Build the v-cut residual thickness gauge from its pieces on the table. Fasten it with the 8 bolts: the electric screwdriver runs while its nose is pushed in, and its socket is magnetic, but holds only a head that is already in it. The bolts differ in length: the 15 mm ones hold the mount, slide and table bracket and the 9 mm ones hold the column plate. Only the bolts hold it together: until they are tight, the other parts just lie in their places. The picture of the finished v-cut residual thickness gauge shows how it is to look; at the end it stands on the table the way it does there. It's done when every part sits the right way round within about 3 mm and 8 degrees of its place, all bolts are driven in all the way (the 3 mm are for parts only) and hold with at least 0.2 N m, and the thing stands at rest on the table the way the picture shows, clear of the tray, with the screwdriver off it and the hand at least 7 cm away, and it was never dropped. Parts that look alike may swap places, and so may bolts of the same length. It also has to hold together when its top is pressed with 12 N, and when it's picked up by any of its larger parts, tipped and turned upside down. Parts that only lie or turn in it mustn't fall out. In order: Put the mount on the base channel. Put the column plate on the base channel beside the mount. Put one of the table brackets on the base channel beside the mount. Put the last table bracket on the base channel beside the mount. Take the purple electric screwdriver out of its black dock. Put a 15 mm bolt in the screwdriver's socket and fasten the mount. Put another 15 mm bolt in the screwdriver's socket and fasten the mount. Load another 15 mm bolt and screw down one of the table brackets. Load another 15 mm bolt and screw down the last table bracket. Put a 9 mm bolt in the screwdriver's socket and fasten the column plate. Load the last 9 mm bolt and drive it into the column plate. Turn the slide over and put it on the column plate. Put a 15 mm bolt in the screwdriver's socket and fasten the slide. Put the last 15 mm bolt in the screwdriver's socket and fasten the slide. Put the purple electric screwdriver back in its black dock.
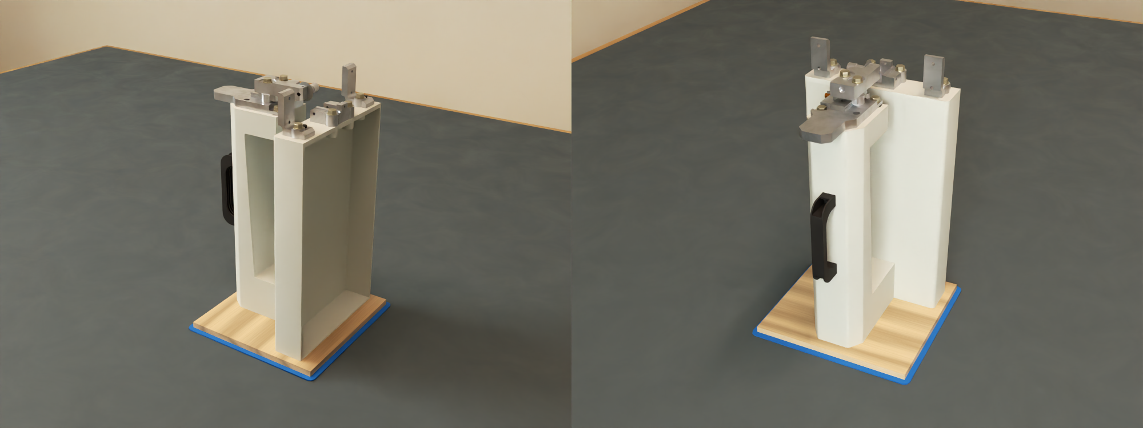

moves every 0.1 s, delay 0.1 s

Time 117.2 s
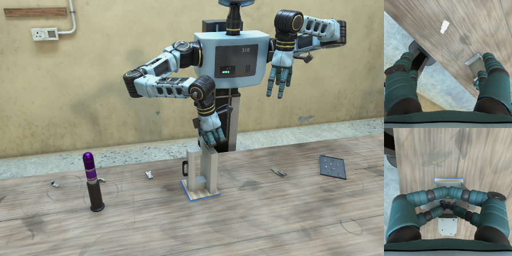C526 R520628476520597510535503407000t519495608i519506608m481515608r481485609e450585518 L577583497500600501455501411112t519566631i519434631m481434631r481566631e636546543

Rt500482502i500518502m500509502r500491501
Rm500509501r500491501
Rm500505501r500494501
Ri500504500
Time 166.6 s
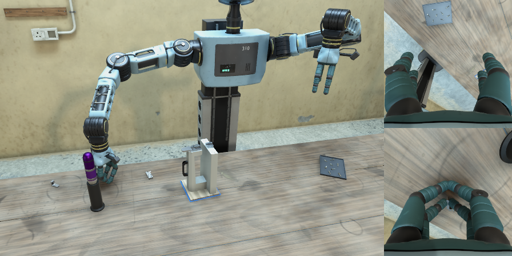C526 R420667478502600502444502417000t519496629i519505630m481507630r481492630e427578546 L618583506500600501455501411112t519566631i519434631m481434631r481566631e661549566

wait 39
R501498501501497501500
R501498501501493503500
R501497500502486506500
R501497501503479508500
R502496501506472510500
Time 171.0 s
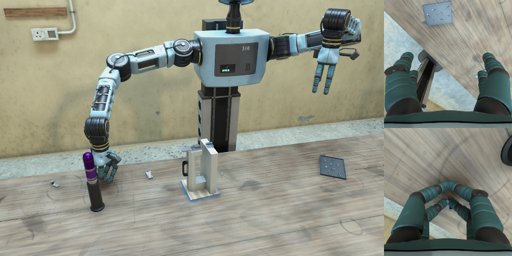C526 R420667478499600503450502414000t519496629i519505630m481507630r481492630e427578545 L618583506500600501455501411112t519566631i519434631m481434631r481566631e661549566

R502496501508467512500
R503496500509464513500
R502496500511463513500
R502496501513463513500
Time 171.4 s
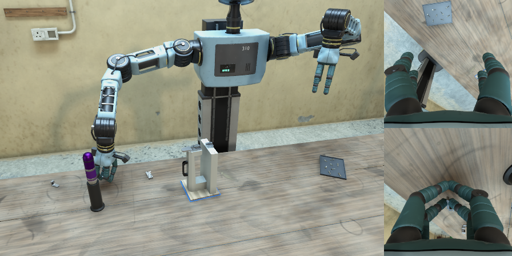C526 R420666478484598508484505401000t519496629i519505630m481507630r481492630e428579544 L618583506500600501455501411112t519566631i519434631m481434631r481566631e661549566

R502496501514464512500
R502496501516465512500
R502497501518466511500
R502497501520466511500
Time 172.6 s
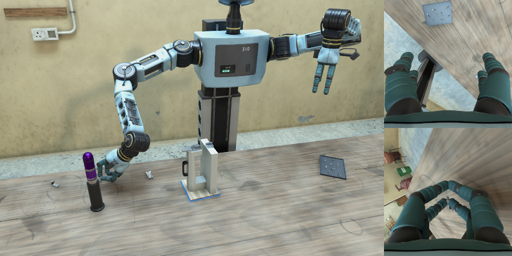C526 R419662478432571519567571477000t519496629i519505630m481507630r481492630e437586531 L618583506500600501455501411112t519566631i519434631m481434631r481566631e661549566

R500498502532476508500
R500498502533478508500
R500498502533479508500
R499498502534480507500
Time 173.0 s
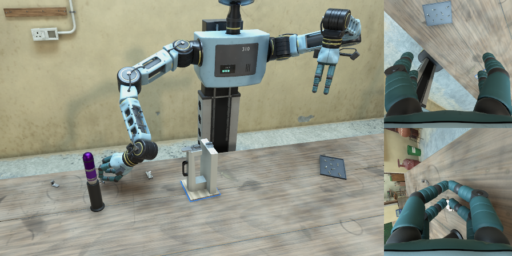C526 R419662478421558522561577518000t519496629i519505630m481507630r481492630e441589528 L618583506500600501455501411112t519566631i519434631m481434631r481566631e661549566

R499498503535481507500
R500499503536483506500
R500499503537485506500
R500499503538487506500
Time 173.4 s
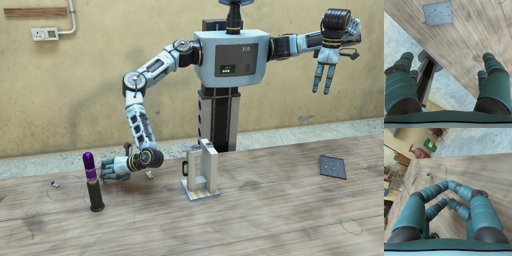C526 R418661479412541523546564561000t519496629i519505630m481507630r481492630e446592524 L618583506500600501455501411112t519566631i519434631m481434631r481566631e661549566

R499499503538488506500e524511488
R499500503538490506500
R498501503536492506500
R499503503531494505500
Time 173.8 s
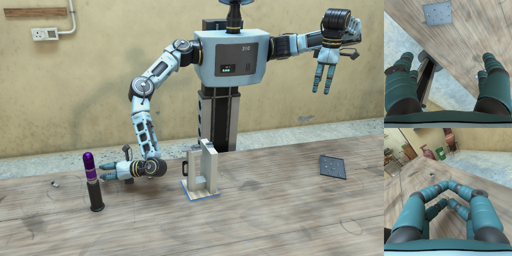C526 R417661479406524524531532589000t519496629i519505630m481507630r481492630e453595520 L618582506500600501455501411112t519566631i519434631m481434631r481566631e662548566

R499503502524496504500
R500504502516497502500
R500505501509498501500
R500506501
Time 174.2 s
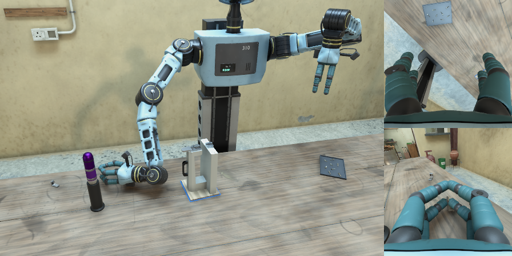C526 R417662480404510524525502597000t519496629i519505630m481507630r481492630e461601519 L618583506500600501455501411112t519566631i519434631m481434631r481566631e662548566

R500506501
R500505501
R501503501
hold
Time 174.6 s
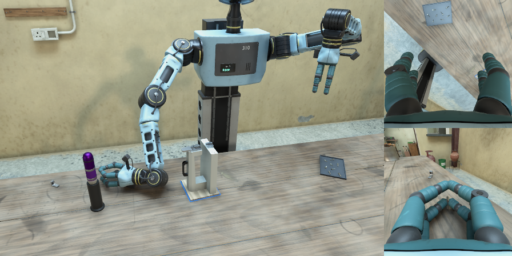C526 R417664480403509524524500597000t519496629i519505630m481507630r481492630e463603519 L619583506500600501455501411112t519566631i519434631m481434631r481566631e662548566

hold
hold
hold
hold
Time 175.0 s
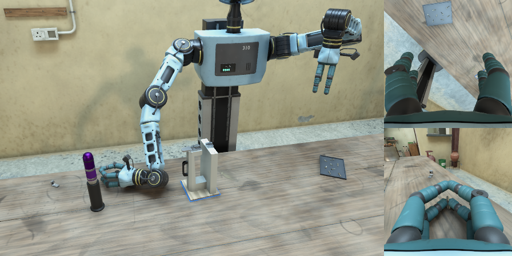C526 R417664480403509524524500597000t519496629i519505630m481507630r481492630e463603519 L619583506500600501455501411112t519566631i519434631m481434631r481566631e662548566

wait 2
Rt500514492i500476484m500476485r500524485
Rt500501498i500493495m500492495r500509495
Rt500490501i500508500m500507500r500494500
Rt500489502i500511501m500510501r500491501
Rm500510501r500490501
Rm500506501r500494501
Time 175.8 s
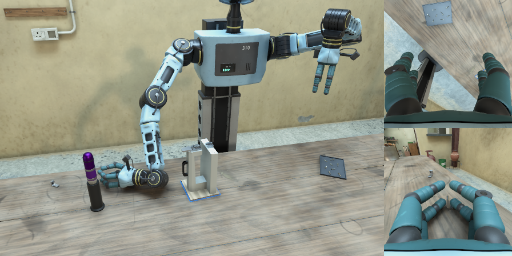C526 R417665480403510524524500597012t519485631i519514631m481515631r481485631e463603519 L618583506500600501455501411112t519566631i519434631m481434631r481566631e662548566

Rt500498500m500502500
Rr500500501
R501498501r500501500
R502497500r500501500
R505495500
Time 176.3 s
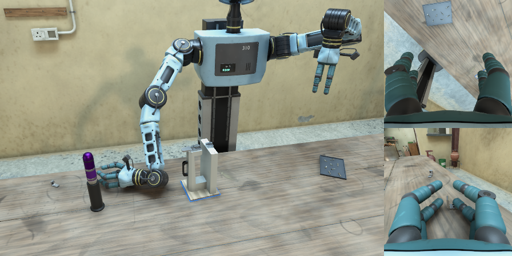C526 R417664480403510524524500597017t519483631i519516631m481517631r481483631e463603519 L618583506500600501455501411112t519566631i519434631m481434631r481566631e662548566

R509493499
R512489498
R513487498
R511486498
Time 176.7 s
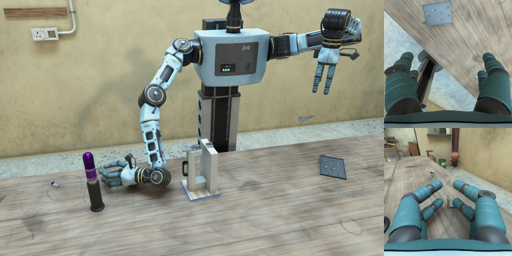C526 R420662479403510524524500597017t519483631i519516631m481517631r481483631e463602519 L618583506500600501455501411112t519566631i519434631m481434631r481566631e662548566

R509488499
R506492500
R503495500
hold
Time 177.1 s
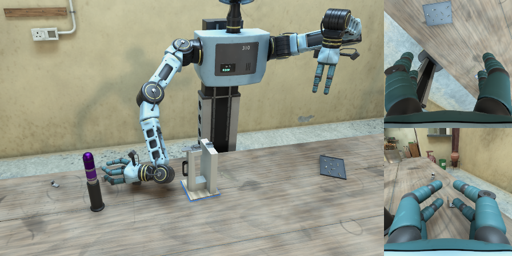C526 R423659478403510524524500597017t519483631i519516631m481517631r481483631e461599518 L618583506500600501455501411112t519566631i519434631m481434631r481566631e662548566

hold
hold
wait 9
R500499502499500498500
R500499502498500494500
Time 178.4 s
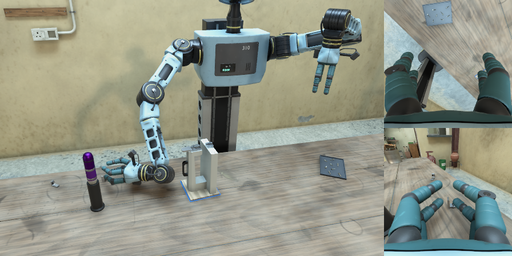C526 R423658478403510524524500597017t519483631i519516631m481517631r481483631e461599518 L618583506500600501455501411112t519566631i519434631m481434631r481566631e662548566

R499498502497500487500
R497497502495500479500
R496497502493501471500
R496497502491501465500
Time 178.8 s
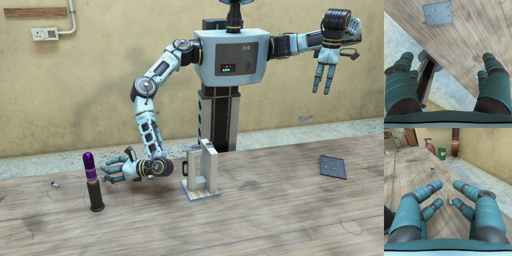C526 R423658478406527523524500597017t519483631i519516631m481517631r481483631e455594519 L618583506500600501455501411112t519566631i519434631m481434631r481566631e662548566

R496496502490501462500
R496496502490500460500
R495496502490500460500
R495497502490500459500
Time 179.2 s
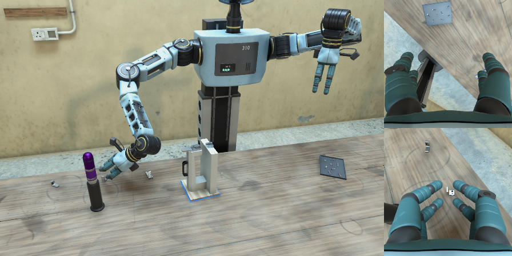C526 R422659478432571517524500597017t519483631i519516631m481517631r481483631e436582532 L618583506500600501455501411112t519566631i519434631m481434631r481566631e662548566

R494497503489500459500
R494498503489500459500
R494498502490500462500
R494499502491500466500
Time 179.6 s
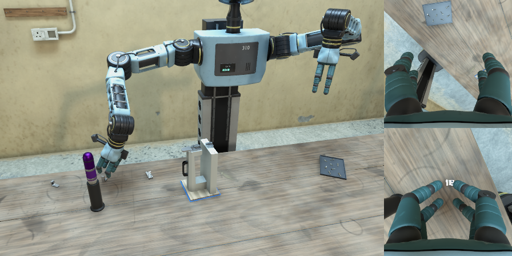C526 R421659479472596507524500597017t519483631i519516631m481517631r481483631e427575545 L618583506500600501455501411112t519566631i519434631m481434631r481566631e662548566

R496500501492500473500
R497500501494501480500
R499499501496500488500
hold
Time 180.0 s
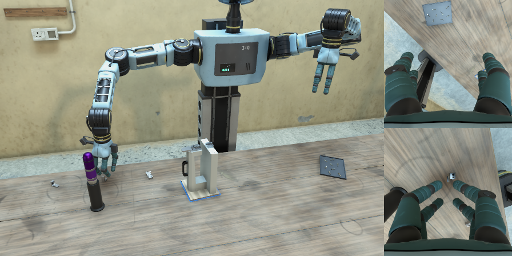C526 R421659478497600500524500597017t519483631i519516631m481517631r481483631e426574549 L618583506500600501455501411112t519566631i519434631m481434631r481566631e662548566

hold
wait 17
R500500501
R500503501
R499507501499500500500
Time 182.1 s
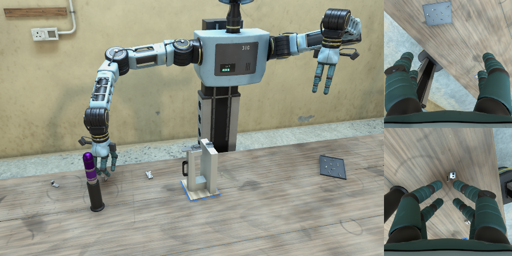C526 R421659478500600499524501597017t519483631i519516631m481517631r481483631e425573549 L618583506500600501455501411112t519566631i519434631m481434631r481566631e662548566

R500512501
R500515502
R501515502
R500512502
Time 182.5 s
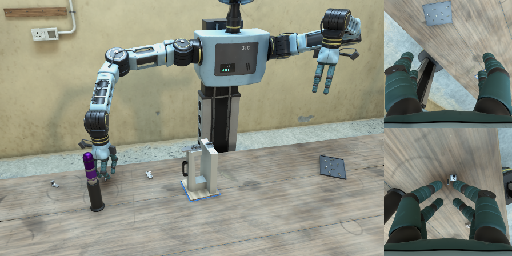C526 R421664479500600499524501597017t519483631i519516631m481517631r481483631e426575548 L618583506500600501455501411112t519566631i519434631m481434631r481566631e662548566

R500509501
hold
R501503500
hold
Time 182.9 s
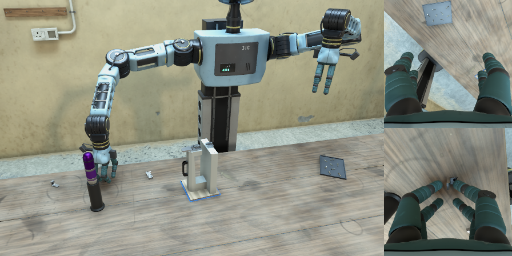C526 R420667479500600499524501597017t519483631i519516631m481517631r481483631e426575547 L618583506500600501455501411112t519566631i519434631m481434631r481566631e662548566

hold
hold
Rt500505500i500495500m500496500r500505500
hold
Rt500505500i500495500m500496500r500505500
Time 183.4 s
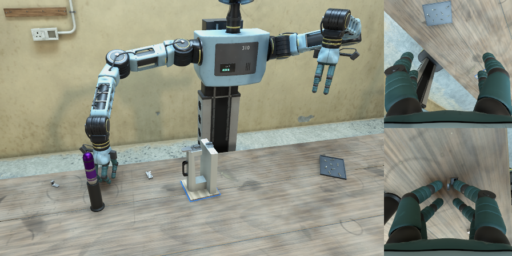C526 R420667478500600499524501597013t519486631i519514631m481515631r481485631e427576547 L618583506500600501455501411112t519566631i519434631m481434631r481566631e662548566

Rt500505500i500495500m500496500r500505500
Rt500505500i500495500m500496500r500505500
Rt500505500i500495500m500496500r500505500
Rt500501500i500499500m500496500r500505500
